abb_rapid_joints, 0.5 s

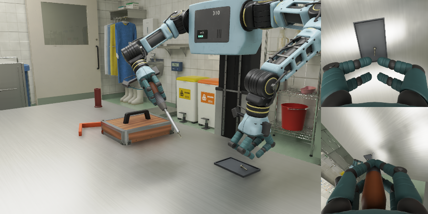R joints 54 24 -68 89 -95 58 -7, 471 73 177, -2 70 -71, -55 -60 -57, 0, tips 20 -3 129, 19 6 130, -19 5 130, -19 -4 129. L joints 76 73 -111 89 94 -55 1, 413 413 47, -3 -12 -99, -97 23 0, 9, tips 19 13 109, 19 -13 109, -19 -13 109, -19 13 109. Torso joints 748. Base. Camera 1093 836 366, -62 -75 -22, -77 64 -1
T_ROB_R: MoveAbsJ [54.1,24.3,-68.3,88.8,-94.5,57.9,-7.3], vmax, fine, tool0;
T_ROB_R: g_MoveTo 0.0;
T_ROB_R: Set_thumb [20.3,-3.3,129.4];
T_ROB_R: Set_index [18.6,6.3,130.0];
T_ROB_R: Set_middle [-18.6,5.2,129.7];
T_ROB_R: Set_ring [-18.6,-4.5,129.1];
T_ROB_L: MoveAbsJ [76.0,72.6,-110.9,88.9,94.3,-55.3,0.6], vmax, fine, tool0;
T_ROB_L: g_MoveTo 9.3;
T_ROB_L: Set_thumb [18.6,12.7,109.1];
T_ROB_L: Set_index [18.6,-12.8,109.2];
T_ROB_L: Set_middle [-18.6,-12.9,108.9];
T_ROB_L: Set_ring [-18.6,13.1,108.8];
Set_torso [747.6];
Set_base [0.0,0.0,0.0];

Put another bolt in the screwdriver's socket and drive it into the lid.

T_ROB_R: MoveAbsJ [73.1,17.5,-74.3,76.9,-97.5,81.0,-16.3], vmax, fine, tool0;
T_ROB_R: Set_thumb [18.2,19.4,114.0];
T_ROB_R: Set_index [18.6,-26.3,105.4];
T_ROB_R: Set_middle [-18.6,-26.8,105.3];
T_ROB_R: Set_ring [-18.6,25.7,105.9];
T_ROB_L: MoveAbsJ [76.0,72.7,-110.9,89.0,94.3,-55.3,0.6], vmax, fine, tool0;
T_ROB_L: Set_index [18.6,-12.7,109.3];
T_ROB_L: Set_middle [-18.6,-13.2,108.3];
T_ROB_L: Set_ring [-18.6,13.4,108.3];
